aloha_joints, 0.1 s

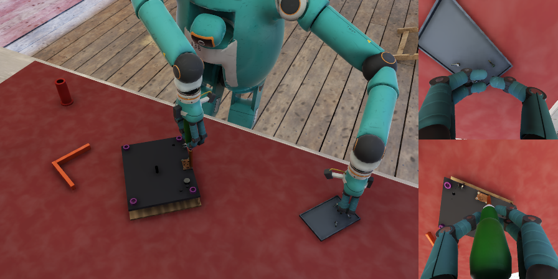R joints 119 7 -109 53 126 -70 -6, 502 117 181, 2 -2 -100, 42 91 -1, 19, tips 0 -18 145, 12 19 146, -12 16 146. L joints 24 71 -18 76 -107 82 -173, 404 571 26, 0 0 -100, -99 -15 0, 4, tips 0 11 129, 12 -10 130, -12 -10 130. Torso joints 475. Base. Camera 1147 494 918, -64 -31 -70, -44 90 1
[0.423, 1.247, -0.308, 1.322, -1.861, 1.429, -3.013, 0.03, 0.000, 0.011, 0.129, 0.012, -0.010, 0.130, -0.012, -0.010, 0.130, 2.083, 0.127, -1.911, 0.917, 2.204, -1.225, -0.105, 0.15, 0.000, -0.018, 0.145, 0.012, 0.019, 0.146, -0.012, 0.016, 0.146, 0.475, 0.000, 0.000, 0.000]

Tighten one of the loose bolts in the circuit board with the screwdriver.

[0.422, 1.247, -0.309, 1.322, -1.861, 1.429, -3.013, 0.03, 0.000, 0.011, 0.129, 0.012, -0.010, 0.131, -0.012, -0.010, 0.130, 2.086, 0.129, -1.907, 0.917, 2.205, -1.230, -0.106, 0.03, 0.000, 0.005, 0.134, 0.012, -0.001, 0.137, -0.012, 0.001, 0.140, 0.475, 0.000, 0.000, 0.000]
